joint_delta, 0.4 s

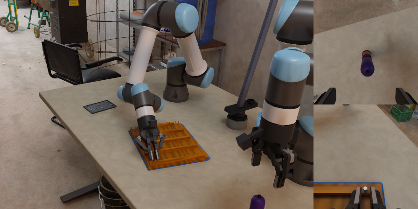R joints 21 36 118 187 54 137, 525 60 804, 19 71 -68, 97 -25 0, 13. L joints -34 0 97 98 90 -49, 543 581 1056, 1 0 -100, -26 -97 0, 85. Camera 1157 989 1547, -51 -75 -43, -83 55 4

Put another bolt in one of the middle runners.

R495475508479497495500 L500501498497501500500
